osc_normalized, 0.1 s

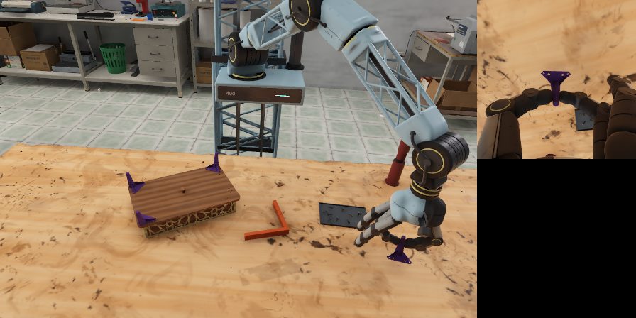R 768 444 68, -1 1 -100, -28 -96 0, 9, tips 0 -19 158, 30 101 174, 0 14 160, -30 99 174. Camera 1359 60 702, -83 -6 -56, -8 100 2

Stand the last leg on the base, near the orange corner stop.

[0.006, -0.049, 0.020, 0.004, 0.003, 0.110, 1.00, 0.000, 0.000, 0.000, 0.000, 0.000, 0.000, 0.000, 0.000, 0.000, 0.000, 0.000, 0.000]
